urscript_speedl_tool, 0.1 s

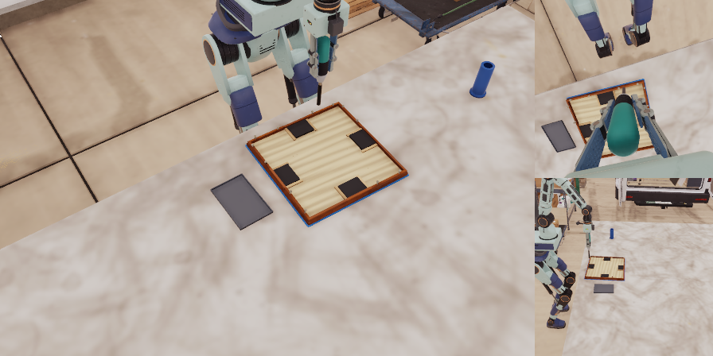R 131 914 1117, 0 100 1, 85 0 52, 35. Base. Camera 1099, -1 78 63, 100 1 0

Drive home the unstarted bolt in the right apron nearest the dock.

speedl(in_tool([0.004, -0.052, 0.043, -0.06, 0.06, 0.06]), a=5)
rq_move(255)
set_base([0.000, 0.000, 0.00])
